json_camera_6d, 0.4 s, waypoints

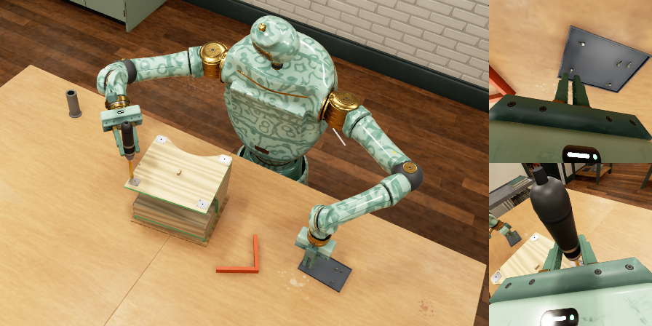R -324 -37 1479, 29 94 -19, -93 22 -31, 31. L 199 309 1627, -13 72 68, 88 41 -25, 10. Camera 1442, 8 -66 -75
{"right": {"position": [-0.324, -0.037, 1.479], "rotation": [0.250, -0.266, -0.931, -0.925, 0.218, -0.311], "gripper": 0.031}, "left": {"position": [0.199, 0.309, 1.627], "rotation": [0.459, -0.566, 0.685, 0.878, 0.406, -0.253], "gripper": 0.010}}

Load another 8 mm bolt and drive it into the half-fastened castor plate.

{"right": {"position": [-0.308, -0.049, 1.464], "rotation": [0.245, -0.256, -0.935, -0.926, 0.223, -0.304], "gripper": 0.022}, "left": {"position": [0.199, 0.310, 1.626], "rotation": [0.459, -0.567, 0.684, 0.878, 0.406, -0.253], "gripper": 0.010}}
